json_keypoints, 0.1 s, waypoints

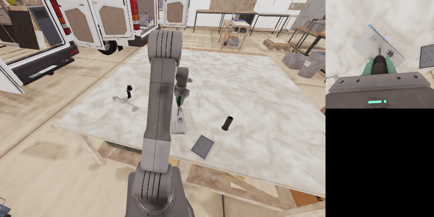R 575 -221 161, 0 -1 -100, -79 -61 0, 32. Base. Camera -85 -12 736, 72 -10 -68, -13 -99 0
{"arm": {"points": [574.6, -219.4, 281.0, 595.9, -204.8, 160.9, 554.3, -236.8, 161.1]}, "base": [0.0, 0.0, 0.000]}

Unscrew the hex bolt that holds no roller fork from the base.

{"arm": {"points": [574.5, -217.4, 285.0, 583.3, -212.8, 165.0, 567.4, -224.8, 165.1]}, "base": [0.1, 0.2, 0.000]}
